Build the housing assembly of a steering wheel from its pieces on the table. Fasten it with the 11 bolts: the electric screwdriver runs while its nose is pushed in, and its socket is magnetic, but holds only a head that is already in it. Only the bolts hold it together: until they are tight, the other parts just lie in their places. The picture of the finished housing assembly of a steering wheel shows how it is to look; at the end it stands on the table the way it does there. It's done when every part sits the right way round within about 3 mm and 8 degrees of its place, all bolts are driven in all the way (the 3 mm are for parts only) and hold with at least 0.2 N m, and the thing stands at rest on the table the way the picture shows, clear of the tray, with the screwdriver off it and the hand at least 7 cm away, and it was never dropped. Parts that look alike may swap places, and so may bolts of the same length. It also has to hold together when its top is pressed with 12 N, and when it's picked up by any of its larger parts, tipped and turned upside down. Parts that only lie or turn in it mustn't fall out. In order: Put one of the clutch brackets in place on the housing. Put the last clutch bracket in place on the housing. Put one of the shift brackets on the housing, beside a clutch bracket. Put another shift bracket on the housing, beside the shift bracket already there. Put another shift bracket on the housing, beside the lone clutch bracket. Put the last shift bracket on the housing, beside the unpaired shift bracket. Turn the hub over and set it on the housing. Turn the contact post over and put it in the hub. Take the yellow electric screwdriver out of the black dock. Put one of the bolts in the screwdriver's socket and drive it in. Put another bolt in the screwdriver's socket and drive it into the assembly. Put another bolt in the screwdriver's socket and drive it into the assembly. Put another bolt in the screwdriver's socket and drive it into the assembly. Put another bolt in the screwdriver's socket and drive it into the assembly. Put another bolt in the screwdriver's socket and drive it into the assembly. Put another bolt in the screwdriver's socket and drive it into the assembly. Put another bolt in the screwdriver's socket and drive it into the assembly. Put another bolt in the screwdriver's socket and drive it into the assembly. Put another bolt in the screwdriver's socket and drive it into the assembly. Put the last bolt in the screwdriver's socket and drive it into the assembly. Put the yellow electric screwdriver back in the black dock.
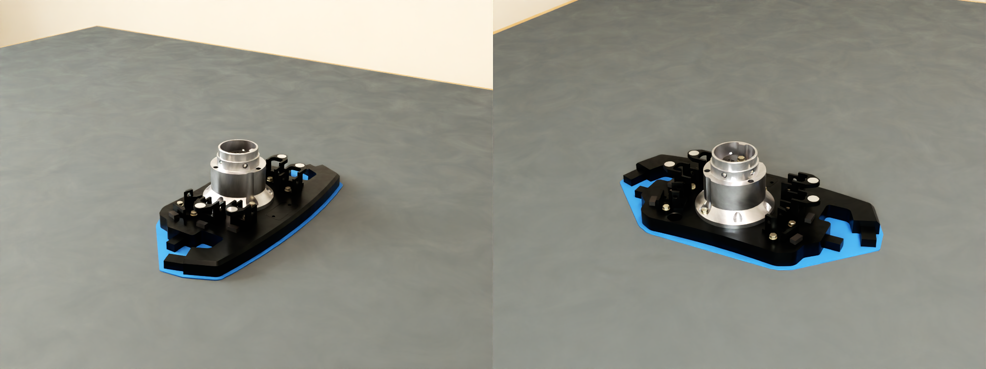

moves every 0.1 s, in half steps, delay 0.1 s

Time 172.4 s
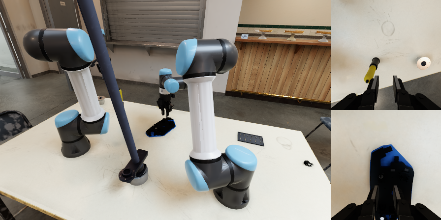C528 R502649508501600500578499438026 L395597544500600501420500560026

R573496468500512500500
R586496458500514500500
R596496453500516500500
R594494452498516499500
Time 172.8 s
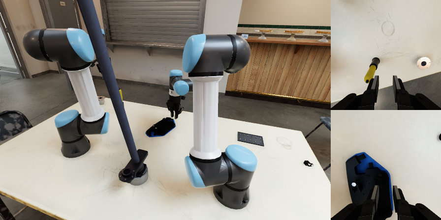C528 R520648500500600501571501430026 L395597544500600501420500560026

R593494453498516499500
R597494455498516499500
R597496455498516499500
R594496452498516499500
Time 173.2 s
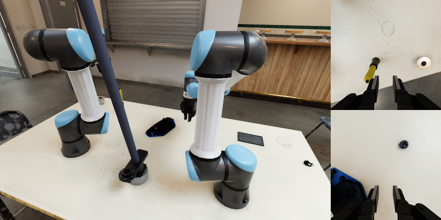C528 R541647490499600500562501422026 L395597544500600501420500560026

R594496452500514497500
R600496452500516497500
R600496452497516497500
R597494452497516497500
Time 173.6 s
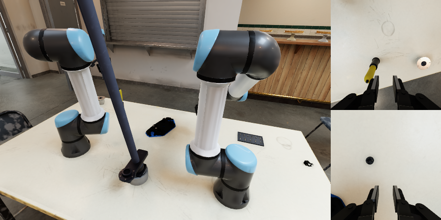C528 R563646479499600501552501415026 L395597544500600501420500560026

R596492450498516499500
R598490447498516499500
R598490447498516499500
R597490452497516497500
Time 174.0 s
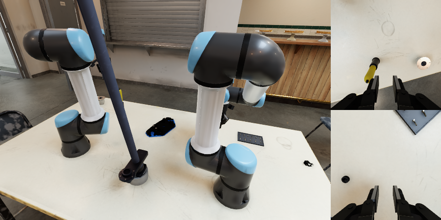C528 R584644468499600501542501409026 L395597544500600501420500560026

R597492455497516497500
R597492455500516497500
R597494455500516497500
R596494456498516499500
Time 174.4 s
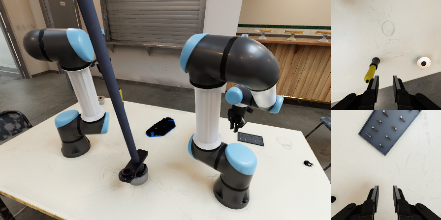C528 R604643458499600501530501405026 L395597544500600501420500560026

R597494455497516497500
R596494453497514497500
R597494452498516499500
R600494454498516499500
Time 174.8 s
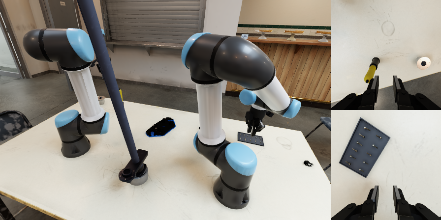C528 R625642448499600501518501402026 L395597544500600501420500560026

R600494454498516499500
R603494451498516499500
R603496448498516499500
R601496450498516499500
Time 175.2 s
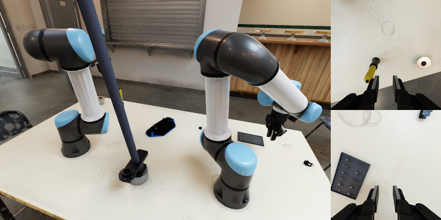C528 R647641437499600501506501400026 L395597544500600501420500560026

R588496457498514499500
R567496465498510499500
R547498477500508497500
R529498488
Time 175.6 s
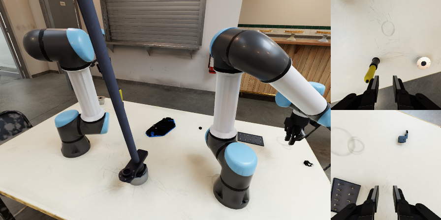C528 R662640429499600501498501400026 L395597544500600501420500560026

R515500495498502499500
hold
hold
R500500500
hold
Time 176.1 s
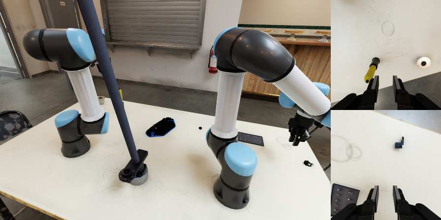C528 R664640429500600500497500400026 L395597544500600501420500560026

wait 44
R500500500500504500520
R501500498503512500500
R504502498503522500500
R505504497504534501500
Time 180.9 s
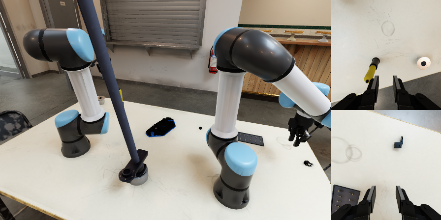C528 R665640428500600501490501400046 L395597544500600501420500560026

R508504494507544501500
R509504492510554501500
R511504491510560504500
R511504491510562506500
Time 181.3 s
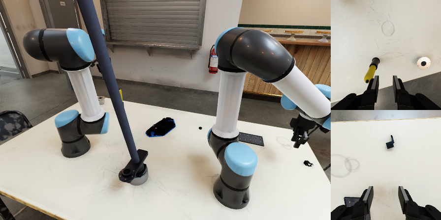C528 R666641427500600507455506411046 L395597544500600501420500560026

R511504491510562506500
R512504489510562506500
R512504489512562508500
R512504489511560509500
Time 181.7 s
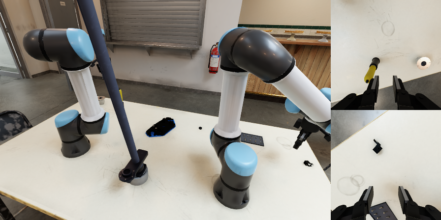C528 R669642425500599515419509442046 L395597544500600501420500560026

R512504489511560512500
R511504491511560512500
R511504491510560513500
R511502491511560515500
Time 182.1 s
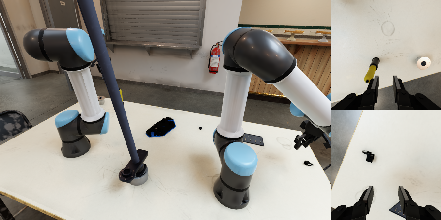C528 R672643423501597523401504486046 L395597544500600501420500560026

R511504491513562516500
R511504491511560518500
R512504489510560519500
R512502489510560519500
